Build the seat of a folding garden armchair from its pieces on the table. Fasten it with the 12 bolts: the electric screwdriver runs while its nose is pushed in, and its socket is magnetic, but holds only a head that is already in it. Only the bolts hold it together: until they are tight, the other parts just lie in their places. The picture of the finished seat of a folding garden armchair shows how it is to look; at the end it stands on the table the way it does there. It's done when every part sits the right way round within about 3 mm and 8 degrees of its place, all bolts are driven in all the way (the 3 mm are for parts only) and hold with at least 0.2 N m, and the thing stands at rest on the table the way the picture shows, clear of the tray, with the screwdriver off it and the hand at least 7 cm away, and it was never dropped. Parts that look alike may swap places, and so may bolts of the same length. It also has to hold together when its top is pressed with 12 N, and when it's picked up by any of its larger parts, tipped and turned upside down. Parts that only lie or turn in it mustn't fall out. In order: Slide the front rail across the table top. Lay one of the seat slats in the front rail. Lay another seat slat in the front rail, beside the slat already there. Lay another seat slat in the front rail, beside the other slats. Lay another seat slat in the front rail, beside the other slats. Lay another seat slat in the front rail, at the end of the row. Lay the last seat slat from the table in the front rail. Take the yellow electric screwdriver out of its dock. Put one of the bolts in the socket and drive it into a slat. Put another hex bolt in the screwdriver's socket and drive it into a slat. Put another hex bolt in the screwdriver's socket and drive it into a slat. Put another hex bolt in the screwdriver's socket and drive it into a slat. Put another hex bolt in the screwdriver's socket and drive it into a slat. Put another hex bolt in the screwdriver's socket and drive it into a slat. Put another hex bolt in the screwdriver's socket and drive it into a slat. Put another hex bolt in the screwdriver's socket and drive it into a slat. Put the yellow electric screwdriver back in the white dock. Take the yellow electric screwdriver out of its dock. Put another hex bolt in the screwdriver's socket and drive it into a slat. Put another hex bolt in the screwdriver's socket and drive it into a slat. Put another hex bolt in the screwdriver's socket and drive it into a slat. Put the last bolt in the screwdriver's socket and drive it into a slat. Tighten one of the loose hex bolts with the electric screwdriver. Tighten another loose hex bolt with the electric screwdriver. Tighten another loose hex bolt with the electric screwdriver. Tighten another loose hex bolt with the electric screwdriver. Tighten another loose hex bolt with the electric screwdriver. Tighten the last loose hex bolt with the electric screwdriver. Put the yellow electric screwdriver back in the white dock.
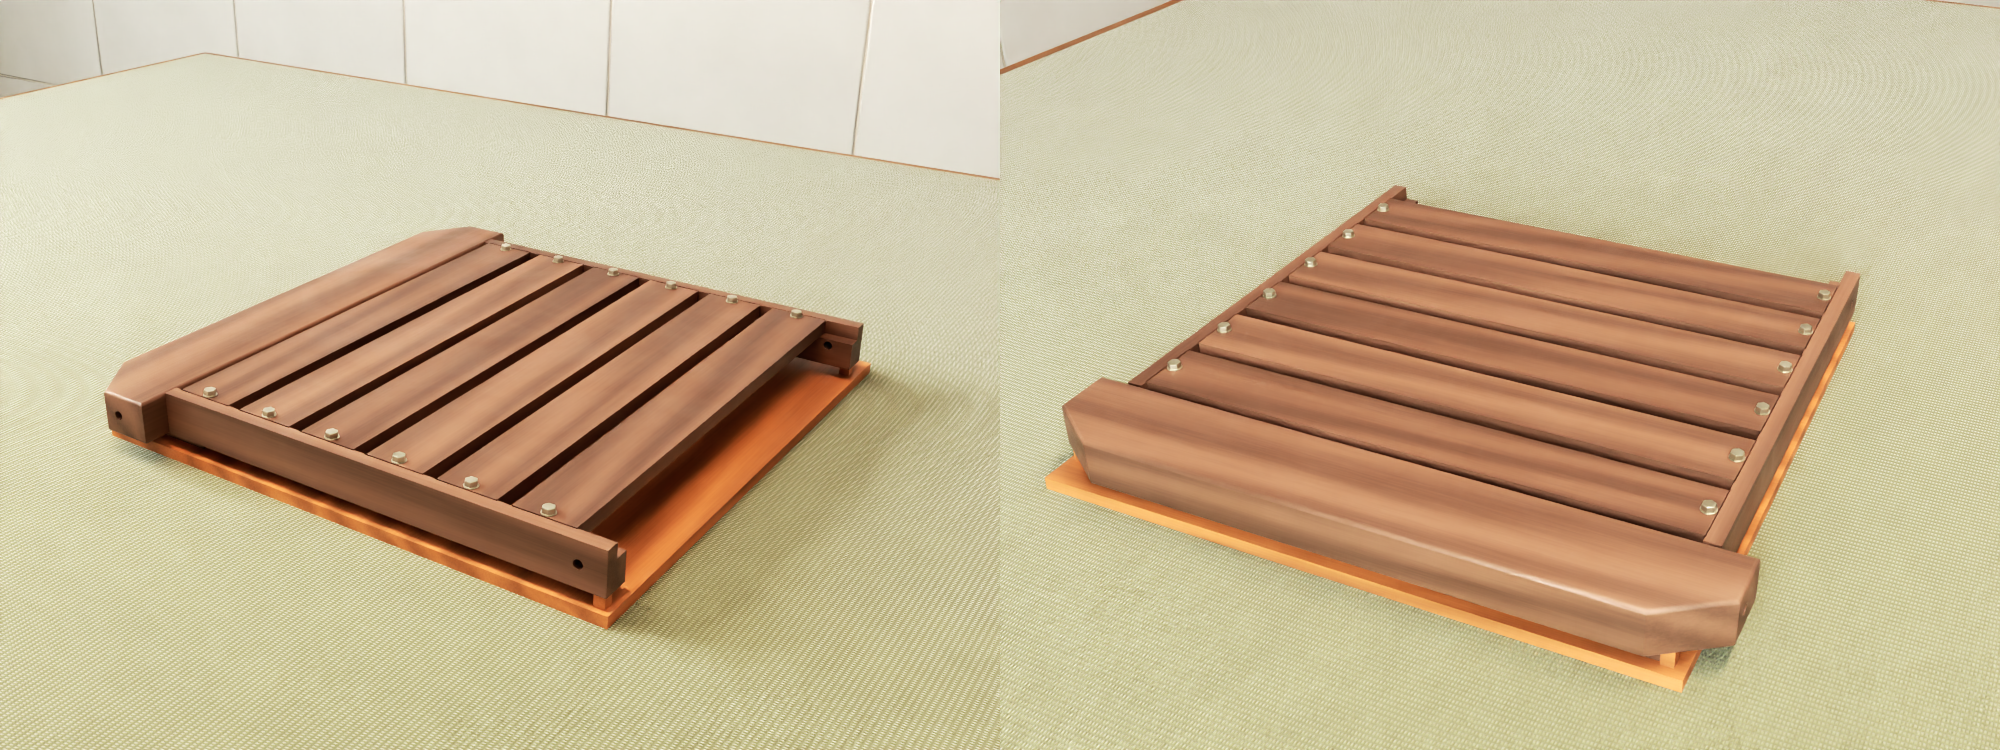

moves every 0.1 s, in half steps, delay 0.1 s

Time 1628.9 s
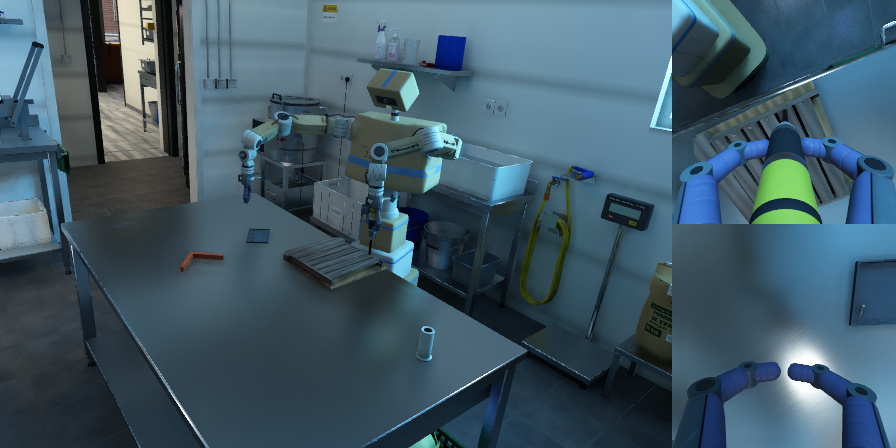C522 R410699806501600499499499400006t500489630i500511630e445609843 L550683710501600501532500405025t500522630i500480630e599594726

hold
L504498502
L502498503
hold
L501500502
hold
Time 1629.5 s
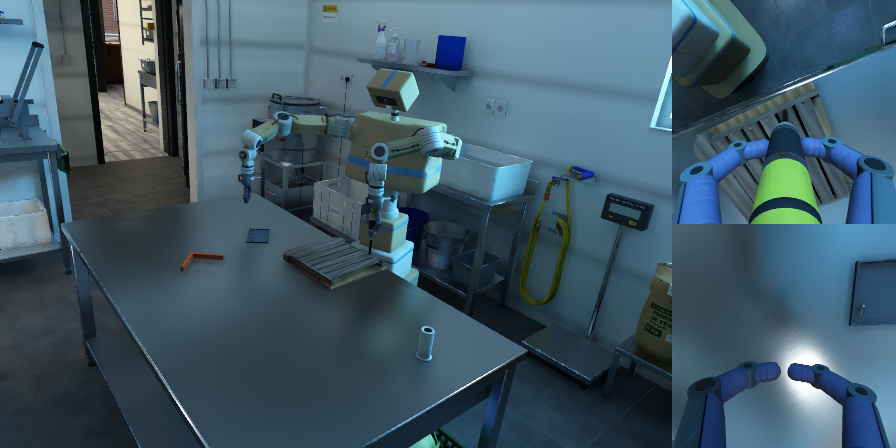C522 R410699806501600499499499400006t500489630i500511630e445609843 L550683710501600501532500405025t500522630i500480630e599594726

hold
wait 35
L506500501
L506502501
L504504502
L504506502
